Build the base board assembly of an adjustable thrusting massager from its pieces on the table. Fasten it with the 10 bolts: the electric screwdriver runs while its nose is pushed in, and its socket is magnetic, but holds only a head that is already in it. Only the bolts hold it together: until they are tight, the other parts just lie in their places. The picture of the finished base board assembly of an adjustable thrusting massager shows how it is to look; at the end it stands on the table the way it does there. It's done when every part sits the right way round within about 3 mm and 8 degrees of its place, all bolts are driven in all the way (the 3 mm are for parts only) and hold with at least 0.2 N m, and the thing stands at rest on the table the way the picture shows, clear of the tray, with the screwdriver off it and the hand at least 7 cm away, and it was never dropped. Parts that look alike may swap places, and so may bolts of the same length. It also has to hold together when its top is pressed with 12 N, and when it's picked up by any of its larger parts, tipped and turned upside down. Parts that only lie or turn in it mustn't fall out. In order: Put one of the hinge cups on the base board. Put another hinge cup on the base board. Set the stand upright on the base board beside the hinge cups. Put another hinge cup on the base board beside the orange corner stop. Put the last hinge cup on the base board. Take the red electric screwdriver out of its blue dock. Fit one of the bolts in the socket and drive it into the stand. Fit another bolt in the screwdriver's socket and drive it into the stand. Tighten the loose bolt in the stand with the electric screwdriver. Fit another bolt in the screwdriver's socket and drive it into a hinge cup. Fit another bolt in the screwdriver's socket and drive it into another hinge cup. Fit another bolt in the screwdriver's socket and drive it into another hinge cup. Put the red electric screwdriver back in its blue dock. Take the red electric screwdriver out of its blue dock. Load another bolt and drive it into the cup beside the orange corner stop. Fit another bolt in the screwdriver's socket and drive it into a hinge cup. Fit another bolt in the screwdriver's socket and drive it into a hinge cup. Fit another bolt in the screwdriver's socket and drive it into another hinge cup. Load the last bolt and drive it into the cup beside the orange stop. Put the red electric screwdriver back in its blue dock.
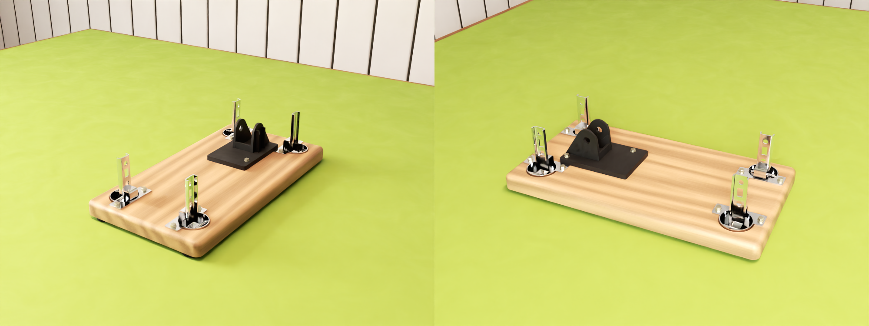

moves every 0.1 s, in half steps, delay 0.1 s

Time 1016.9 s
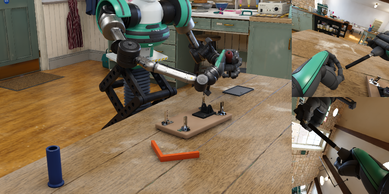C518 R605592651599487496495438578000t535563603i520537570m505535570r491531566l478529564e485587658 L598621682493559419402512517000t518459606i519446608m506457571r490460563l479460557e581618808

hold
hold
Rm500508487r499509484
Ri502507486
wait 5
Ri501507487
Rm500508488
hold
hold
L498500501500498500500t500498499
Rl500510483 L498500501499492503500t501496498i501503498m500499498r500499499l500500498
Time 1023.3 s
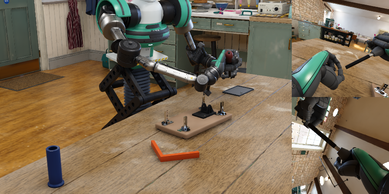C518 R606592651599487496495438578000t535563603i520537570m505535570r491531566l479529564e485586658 L598621683512554417404527503000t518459606i519446608m507457570r490459562l479460556e575621806

hold
L500498500
hold
Lt500499499
Rl499510484 Ll500500501
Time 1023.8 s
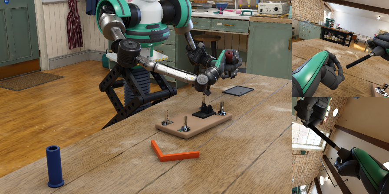C518 R606592651599487496495438578000t535563603i520537570m505535570r491531566l479529564e485586658 L598622683512554417404527503000t518459606i519446608m507457570r490459563l479460557e575621807

hold
hold
Rr499509485
hold
Rl500510484
hold
hold
hold
hold
hold
hold
hold
Rl499510484
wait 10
Ri500508488
Rl500510484
hold
hold
Ri501508487
hold
hold
hold
hold
hold
Ri502507487
hold
hold
hold
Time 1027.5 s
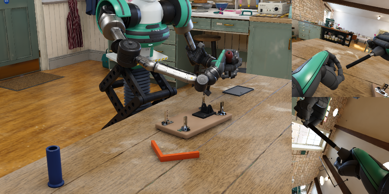C518 R606592651599487496495438578000t535563603i520537570m505535570r491531566l479529564e485586658 L598621683513554417404527503000t518459606i519446608m507457570r490459563l479460557e575621807

hold
hold
hold
hold
hold
Rl499510484
Ri501508487
hold
hold
hold
hold
hold
Rl500510484
hold
hold
hold
hold
hold
hold
hold
hold
Rr499509484
Rl499510484
hold
hold
hold
Ri500507487
hold
hold
hold
Ri501507487
Rl500510484
Rr499509485
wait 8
Ri502507487
hold
hold
hold
R499492494 Lt500498498i500502499l500500499
R495480480 Lm500500499r500500499
R487468466 Ll500500498
R480464456502502503500i501507487 Lm500499498r500500499
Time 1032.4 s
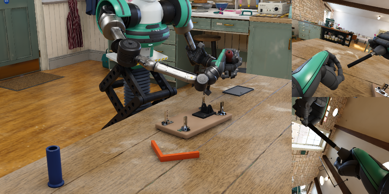C518 R605591649599487496495438578000t535563603i520537570m505535569r491531566l479529564e485585657 L598621683513554417404527503000t518459606i519446608m507457570r490459562l478460557e575621807

R471466452504504507500r499510485 L501502502503502498500
R461470451506506510500l499510484 L501506502509508495500t500498499r500500499
R453474451507506512500 L504510502515516494500
R452478451507506512500e446472478 L505514504519522494500
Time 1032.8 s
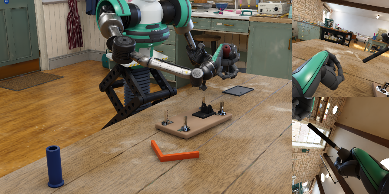C518 R599584639599491493500436577000t535563603i520537570m505535570r491531566l479529564e478581654 L599622683511557418404529506000t518459606i519446608m507456568r490459561l478460555e576620807

R453478453507506512500 L507518505523526492500
R454478455507506512500 L506520503525528491500
R453480453506508515500l500510484 L506520503525528491500
R452482451506508515500 L506518503525528491500
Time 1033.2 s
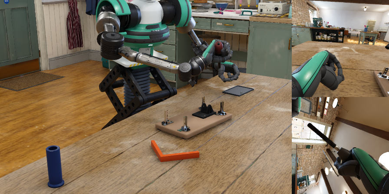C518 R589580629599500488509432573000t535563603i520537570m505535570r491531566l479529564e467576650 L600627684501569427409531528000t518459606i519446608m507456568r490459561l478460555e586614810

R452480451507506512500 L505518504525528491500
R454480452507506512500i500507486 L505518504525528491500e547454498
R459482456507506512500 L506520503525528491500
R467484466506506510500 L506520503525528491500
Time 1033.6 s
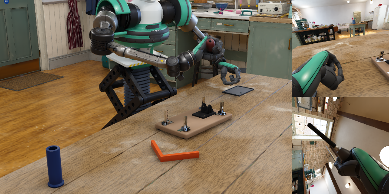C518 R579577618598510483519430569000t535563603i520537570m505535569r491531566l479529564e458571648 L600632685493581442420530551000t518459605i519446608m507456568r490459561l478460555e596606811

R479490480504504507500 L505520504525528491500
R491492492 L505518504525528491500
L504520502525528491500
Ri501507487 L505520502525526491500
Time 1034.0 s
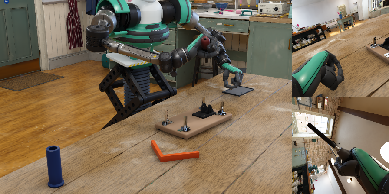C518 R574575613597515481524429566000t535563603i519536569m505535569r491531566l479529564e454568648 L601637686490591459434525571000t518459605i519446608m507456568r490459561l478460555e603598808

L504520502525526491500
L504520502525528491500
Rl499510484 L504520502525528491500
L504520502525528491500
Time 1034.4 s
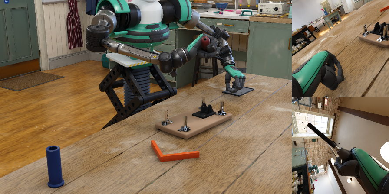C518 R574575613597515481524429566000t535563603i520537570m505535569r491531566l479529564e454568648 L603642687490597478451514586000t518459605i519446608m507456568r490459561l478460555e607594804

L502518503521524493500
L501512502515516494500
L500506500510510497500
Rr499510486
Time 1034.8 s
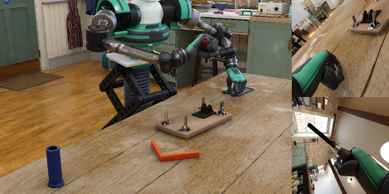C518 R574575613597515481524429566000t535563603i520537570m505535569r491531566l478529564e454568648 L603646688493600495467503594000t518459605i519446608m507456568r490459561l478460555e609593798

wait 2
Ri502507487
hold
Lt501498500
Rl500510484 L499508503
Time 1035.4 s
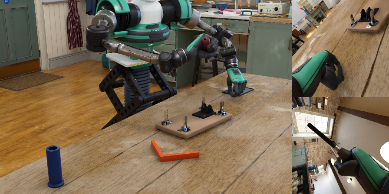C518 R574575613597515481524429566000t535563603i520536570m505535570r491531566l479529564e454568648 L603646688494600497469501595000t518459605i519446608m507456568r490459561l478460555e609593798

L499518503502500499500
L498520501
Ri501508487 L497514499t500498499
L498508501
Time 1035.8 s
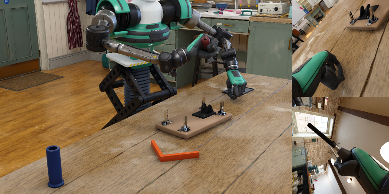C518 R574575613597515481524429566000t536563603i520536570m505535569r491531566l479529564e454568648 L603649688494600498469500595000t518459606i519446608m507456568r490459561l478460555e608594797

L500506500
L500506500
L498506501
hold
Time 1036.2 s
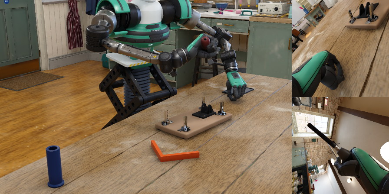C518 R574575613597515481524429566000t536563603i520537570m505535569r491531566l479529564e454568648 L603651688494600498469500595000t518459606i519446608m507456568r490459561l478460555e608594797

hold
Rr499509485
hold
Ri501508487
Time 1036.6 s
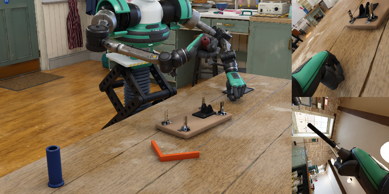C518 R574575613597515481524429566000t536563603i520537570m505535569r491531566l479529564e454568648 L603651688494600497469501595000t518459606i519446607m507456568r490459561l478460555e608594797

hold
Lt500499500i500501500
Lt500501500i500499500
Lt500502500i500498500
Lt500503500i500497500
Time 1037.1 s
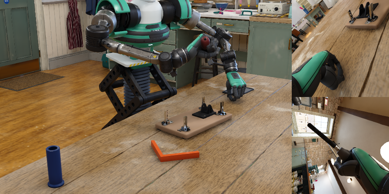C518 R574575613597515481524429566000t535563603i520537570m505535569r491531566l479529564e454568648 L603651688494600497469501595000t518459606i519446607m507456568r490459561l478460555e608594797

hold
Lt500503500i499497501
Lt500505500i499495500m500500502r500500502l500500502
Li499496500m500501503r500501503
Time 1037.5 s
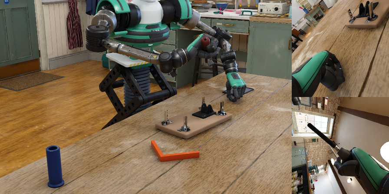C518 R574575613597515481524429566000t535563603i520537570m505535569r491531566l479529564e454568648 L603651688494600498469500595000t518463606i518442608m507456568r490459561l478460555e608595797

Rl499510485 Lm500501504r500501503
Lm500501503l500500502
Lt500501500m500500502r500500502l501501502
Lm500499502
hold
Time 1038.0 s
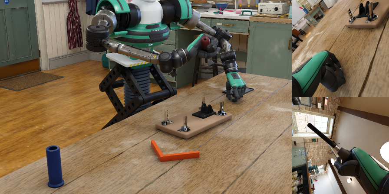C518 R574575613597515481524429566000t535563603i520537570m505535570r491531566l479529565e454568648 L603651688494600498469500595004t518467606i518439607m507457573r490460565l479461559e608595797

Ll500500501
Rl499510484
L500498500
L501486502
L501472502
L505462502
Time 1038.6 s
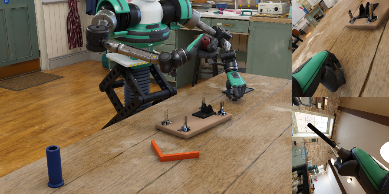C518 R574575613597515481524429566000t535563603i520537570m505535570r491531566l478529564e454568648 L603650689494600498469500595005t518467606i518439607m507456574r490460566l479461560e608594797

Rl500510484 L508460502
L511464503
L511472503
L506482503
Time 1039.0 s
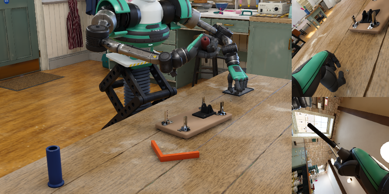C518 R574575613597515481524429566000t535563603i520537570m505535570r491531566l479529564e454568648 L605642689494600498469500595005t518467606i518439607m507456574r490460566l479461560e609591798

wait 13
Ri500508488
hold
Rl499510483
hold
Ri501508487
hold
hold
hold
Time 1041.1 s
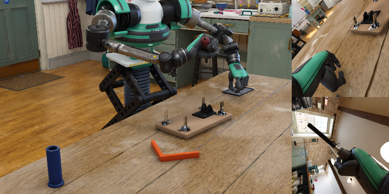C518 R574575613597515481524429566000t535563603i520537570m505535570r491531566l479529564e454568648 L606641689494600498469500595005t518467606i518439607m507456574r490460566l479461560e610591798

hold
hold
Ri502507487
hold
hold
Rl500510483
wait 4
L498498501t500503500i500497500
L491498508504500500500t499508501i499493500
Ri501508487 L480496514509500500500t500503500i500497500
L473494518511500499500t499506500i499495500
L472492516513500499500t500503500e505492493
